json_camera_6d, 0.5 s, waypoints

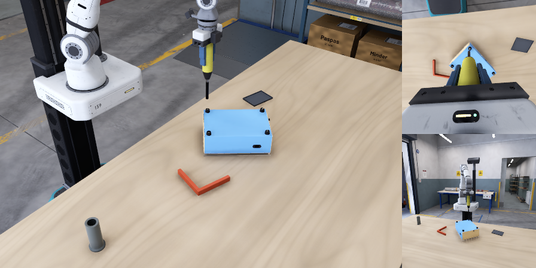R 22 -265 1451, 0 80 60, 62 -47 63, 38. Base. Camera 978, 0 -80 -60
{"arm": {"position": [0.022, -0.265, 1.451], "rotation": [-0.782, -0.374, 0.498, 0.623, -0.466, 0.628], "gripper": 0.038}, "base": [0.000, 0.000, 0.000]}

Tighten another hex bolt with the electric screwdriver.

{"arm": {"position": [0.023, -0.265, 1.454], "rotation": [-0.782, -0.376, 0.497, 0.623, -0.470, 0.625], "gripper": 0.028}, "base": [0.000, 0.000, 0.000]}
